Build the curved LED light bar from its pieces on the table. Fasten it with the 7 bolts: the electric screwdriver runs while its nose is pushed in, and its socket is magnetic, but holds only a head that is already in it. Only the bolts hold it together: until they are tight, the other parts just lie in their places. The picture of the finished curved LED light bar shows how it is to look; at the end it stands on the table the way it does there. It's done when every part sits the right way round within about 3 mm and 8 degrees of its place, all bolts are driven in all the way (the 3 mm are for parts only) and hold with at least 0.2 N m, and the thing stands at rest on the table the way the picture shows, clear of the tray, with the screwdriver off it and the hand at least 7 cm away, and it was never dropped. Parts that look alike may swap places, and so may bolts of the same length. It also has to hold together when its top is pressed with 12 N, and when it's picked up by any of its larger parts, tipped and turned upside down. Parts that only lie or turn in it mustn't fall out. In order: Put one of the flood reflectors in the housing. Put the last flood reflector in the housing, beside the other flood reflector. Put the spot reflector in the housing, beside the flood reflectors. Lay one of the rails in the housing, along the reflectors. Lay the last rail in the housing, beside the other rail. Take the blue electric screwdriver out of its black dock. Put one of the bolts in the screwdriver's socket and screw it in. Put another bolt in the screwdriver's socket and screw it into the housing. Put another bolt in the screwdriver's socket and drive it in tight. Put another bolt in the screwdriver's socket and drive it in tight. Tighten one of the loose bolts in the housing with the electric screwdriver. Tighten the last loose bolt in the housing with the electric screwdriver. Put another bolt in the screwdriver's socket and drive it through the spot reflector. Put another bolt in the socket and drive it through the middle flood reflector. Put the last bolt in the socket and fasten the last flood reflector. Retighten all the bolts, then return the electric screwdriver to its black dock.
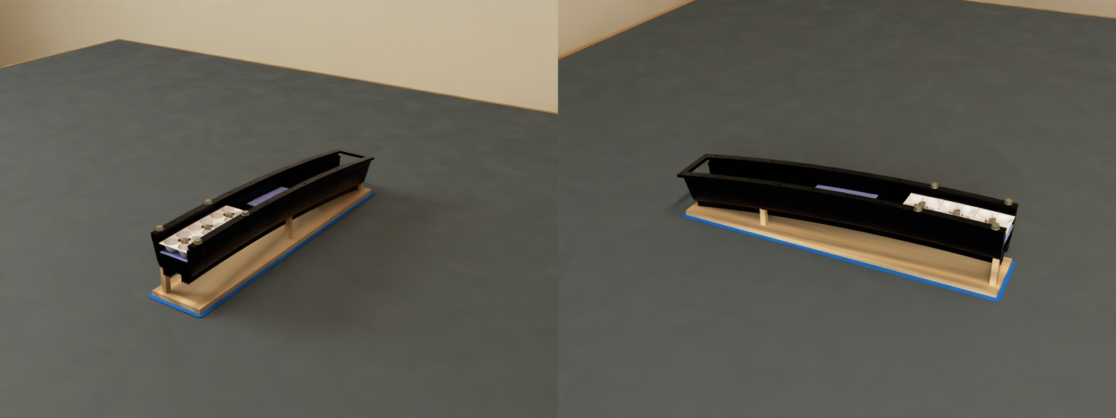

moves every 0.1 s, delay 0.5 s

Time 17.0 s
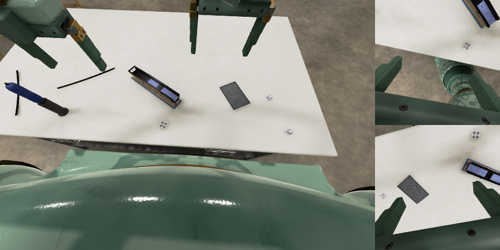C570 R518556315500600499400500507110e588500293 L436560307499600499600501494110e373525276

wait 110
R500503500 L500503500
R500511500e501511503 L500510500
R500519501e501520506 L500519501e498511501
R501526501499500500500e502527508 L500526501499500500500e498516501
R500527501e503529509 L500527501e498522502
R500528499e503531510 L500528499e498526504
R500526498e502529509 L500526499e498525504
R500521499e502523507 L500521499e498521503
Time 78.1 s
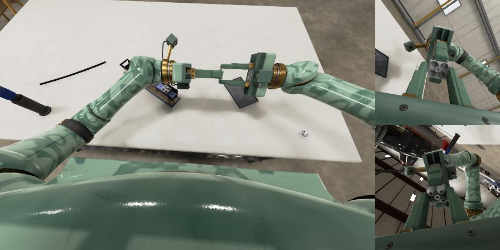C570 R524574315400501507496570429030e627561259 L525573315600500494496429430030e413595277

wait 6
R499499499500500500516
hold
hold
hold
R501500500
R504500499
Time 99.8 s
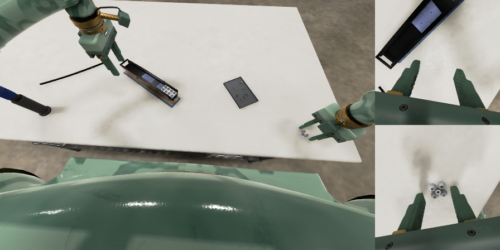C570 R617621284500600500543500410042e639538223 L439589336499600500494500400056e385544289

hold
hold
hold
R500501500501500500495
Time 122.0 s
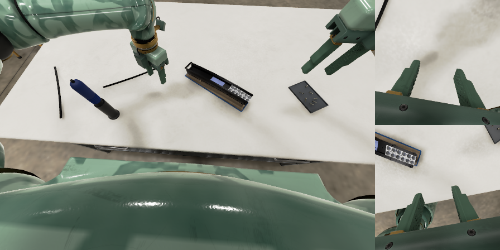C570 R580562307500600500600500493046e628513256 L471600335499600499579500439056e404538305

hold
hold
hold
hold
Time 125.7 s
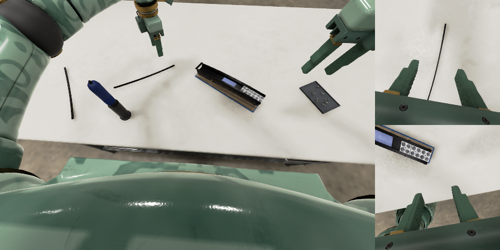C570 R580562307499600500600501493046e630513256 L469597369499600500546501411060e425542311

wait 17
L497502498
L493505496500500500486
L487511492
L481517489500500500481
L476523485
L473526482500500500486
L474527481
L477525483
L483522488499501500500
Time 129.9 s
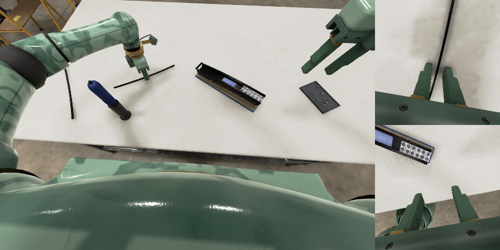C570 R580562307499600500600500493046e630513256 L451624357499600499545500411003e405556301

hold
hold
hold
hold
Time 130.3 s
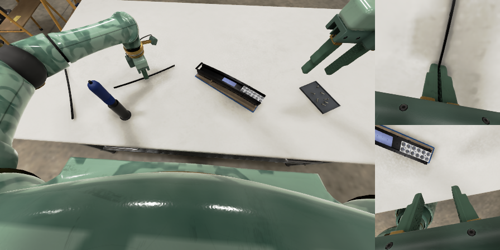C570 R580562307499600500600500493046e630513256 L451624356499600499545500411002e405556301

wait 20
R494499499500500503500 L500497499
R487498499501500507505 L500493499
R475497499501500514500 L501488499500499500500
R462495499502500522505 L503484499500498499500
R451494500502500528500 L511480497500496497500
R443493500502501533505 L520477494499493494500
R444492500502501533500 L531476489498488491500
R450491501503501530500e503514499 L540476486497484488500
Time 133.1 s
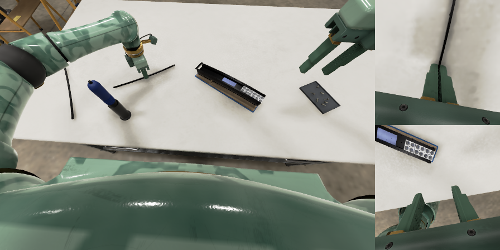C570 R574562306489599501599511493051e630515256 L451621356499600499546500411002e405554301

R461493501502501523500 L545474484497483487500
R473495500502500517500 L548472482495482486500
R485497500501500510500 L549472482494481485500
L550471482493481485500
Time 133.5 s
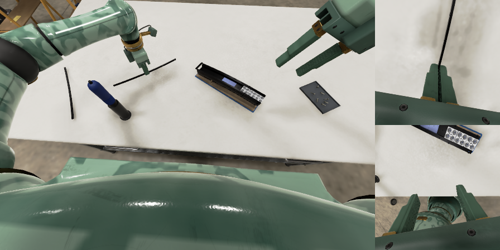C570 R552559307449586503586551493060e632522256 L459612354507600499555495417002e404551302

L550471482492482485500
L550470482491483485500
L550470482490483485500
L549471482490483485500
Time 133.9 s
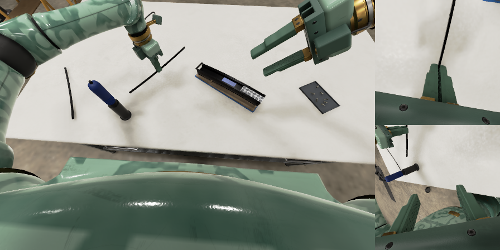C570 R540558307430572505571570494060e632526257 L476603348523597497571481432002e406548304

L548473482489484485500
L547475483488485486500
L543476483488486487500
L539476484489487488500
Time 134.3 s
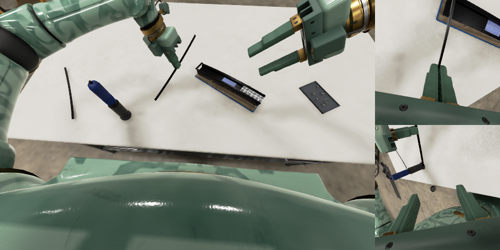C570 R540558307429570505570571494060e632526257 L497591341544590495579459455002e410546306

L525483489493492491500
L510492495497497496500
L501499500
hold
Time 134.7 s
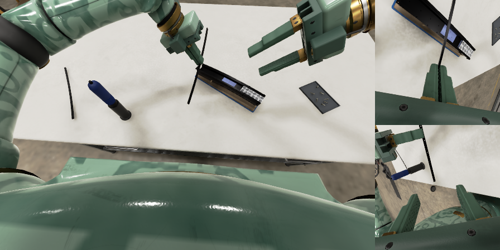C570 R540558307429570505570571494060e632526257 L517580334562578494577438483002e417546308

hold
hold
hold
hold
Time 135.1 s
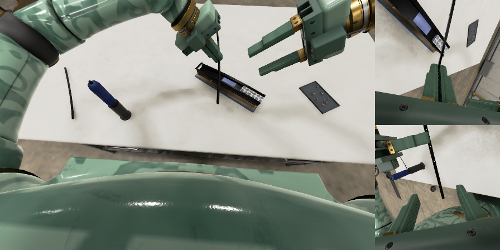C570 R540558307429570505570571494060e632526257 L525574330570571494571430496002e419546309

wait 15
R499501503
R497502508500500500492
R495505519500499500500
R495507529499499500491
R494510539499499500500
R492512546499499500491
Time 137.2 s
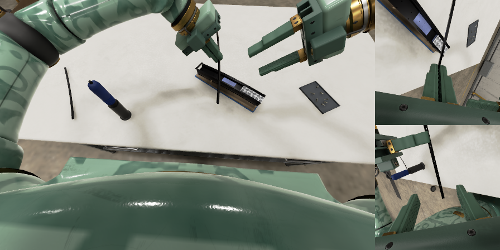C570 R539558308429570505570571494060e632526258 L525574331570571494571430495002e419546309

R491514551499499500500
R490514552499499500492e471502537
R491513552 Le498497500
R492511552500499500494
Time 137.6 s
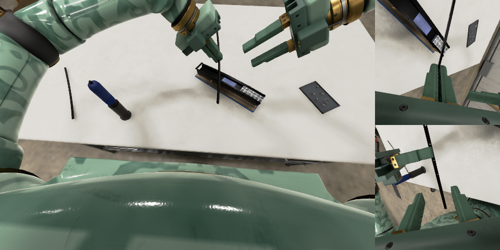C570 R537561319429570503570571494043e627526267 L525574331570572494571430495002e419546309

R492510548500499500500
R492511543499500500500
R495508529
R498503513
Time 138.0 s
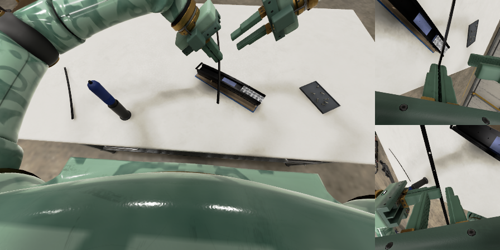C570 R533567343429570500570571494020e615527282 L525574330570571494571430496002e419546309

hold
R501499500501500500500
hold
hold
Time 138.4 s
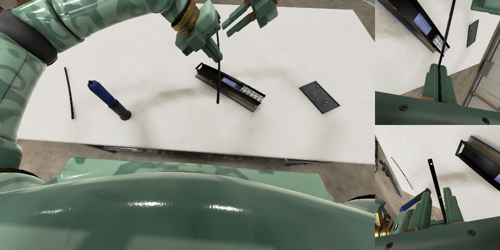C570 R531571358429570498570571494020e600530294 L525574330570571493571430496002e419545309

R500499499
hold
hold
hold
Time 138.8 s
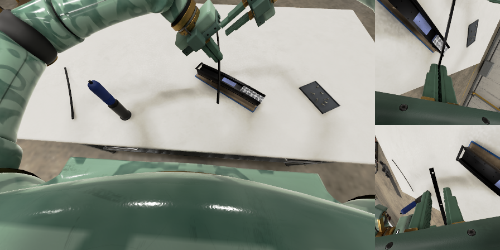C570 R531571359429570498570571494020e599530294 L525574331570571494571430496002e419545309

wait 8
R499499499
R497500498
R495503498
R493506498
R492507498
R492507499
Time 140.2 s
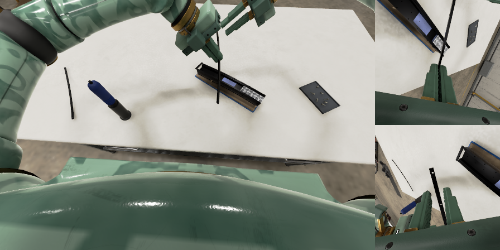C570 R531571359429570498570571494020e599530294 L525574331570571494571430496002e419545309

R494505499
R496503499
hold
hold
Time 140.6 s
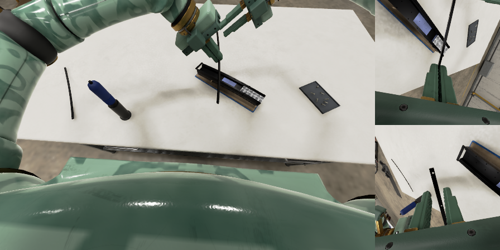C570 R528573358429570498570571494020e599531295 L525574331570571494571430496002e419545309

R499499499500500500479
hold
hold
hold
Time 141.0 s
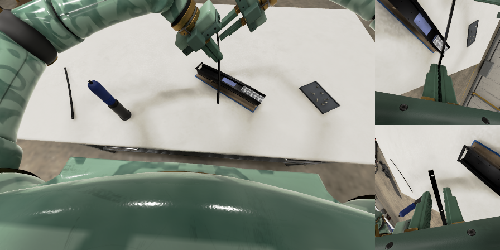C570 R526575358429570498570571494020e598532295 L525574331570571494571430496002e419545309

hold
hold
hold
hold
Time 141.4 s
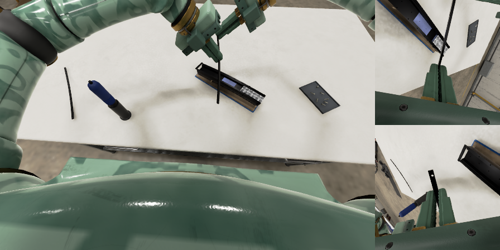C570 R526575358429570498570571494006e598532295 L525574331570571494571430496002e419545309

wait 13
L500499499500500500522
hold
hold
hold
hold
L497497500
L493494500
R502497500 L487489501501500500500
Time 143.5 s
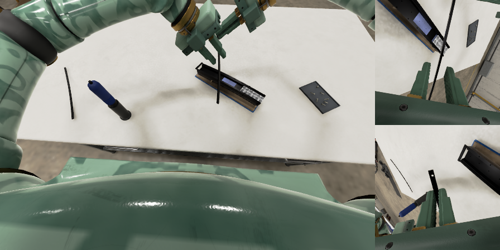C570 R526575358429570498570571494006e598532295 L525574330570571493571430496024e419545309

R503496500 L482486500502502501500
R506495499499501499500 L473484501505506503500
R509495497497503498500 L465485502509510506500
R512498493493507496500 L455488502514515509500
R514502489490511494500 L449493501517521512500
R515507485486517492500 L445496502519525514500
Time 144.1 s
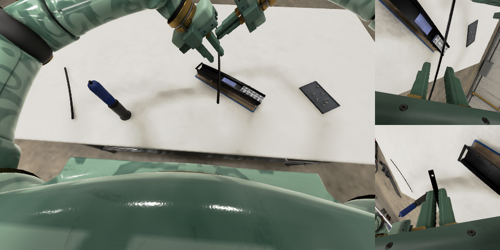C570 R526574358429570498570571494006e598532295 L522571331570572494571430495024e415543308

R516511482483521490500 L443498502519528516500
R517514480481523489500 L441499501517529516500
R518515479482524488500 L441499500515530517500
R517516479483526488500 L440498499513531517500
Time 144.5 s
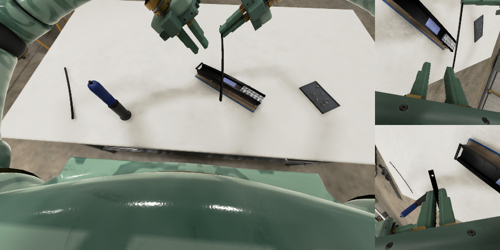C570 R531574356432574499572566481006e602530293 L503566332559580495575443467024e405538304

R516515479484527488500 L440497500512532517500
R516514480485527488500 L440496501510533517500
R517514480486528488500 L442497501508533517500
R517515479487529489500e506488492 L447497501505530516500
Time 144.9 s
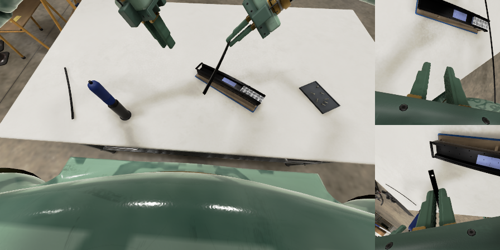C570 R537579349442582499570549447006e608526288 L481565332541591497565468431024e395533299

R518514480488529489500 L454496501503526514500
R518513480489529489500 L465497501502520511500
R518513479491530488500 L477498500501513507500
R518513479492530488500 L488499500501507504500
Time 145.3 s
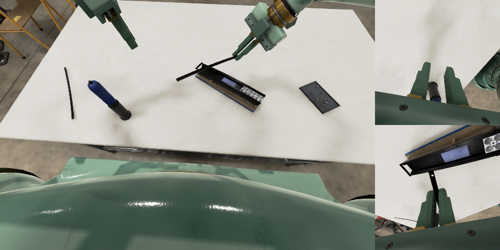C570 R544585340457590500548523415006e612522284 L457564332518598499530493405024e388530293

R518514479493531488500
R517514480495531489500 L499500500500500501500
R516514479496530489500e506503495 L500500499
R515514481497527490500e508513496
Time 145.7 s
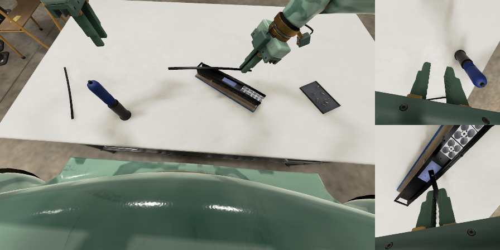C570 R552592330474597500504501400006e614517281 L439562332500600500496500400024e384528289

R513515484498522492500e508519497
R508514490499516495500
R505512494500510497500e503513500
R502507497500504498500
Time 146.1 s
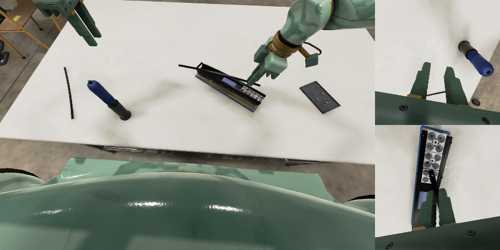C570 R559598322491600500460496408006e616516278 L437562332499600501494500400024e384528288

hold
R500500499
hold
hold
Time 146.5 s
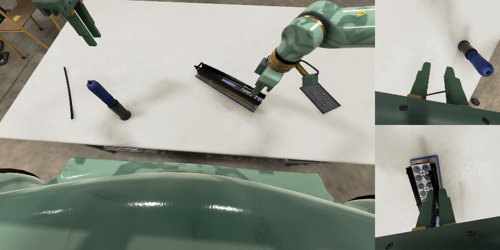C570 R563603317499600499439498421006e618523278 L437562332499600501494500400024e384528289

hold
R500499500501501500500
hold
R500499499500500500500
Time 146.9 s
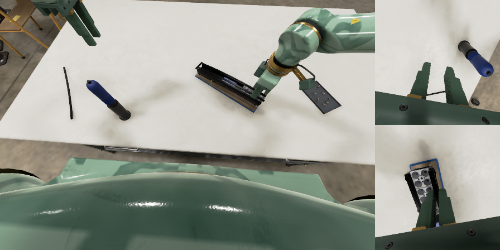C570 R563604317500600499438499422006e619523278 L437562332499600501494500400024e384528288

hold
hold
hold
hold
hold
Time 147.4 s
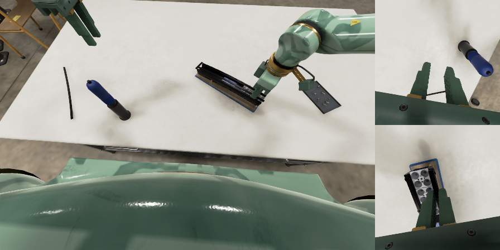C570 R563604317500600500437500422006e619523278 L437562332499600501494500400024e384528288

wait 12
R500500500
R499502500
R499503500501500500500
R500503500
R500503500501501500500
R500503500
R500503500
R500503500
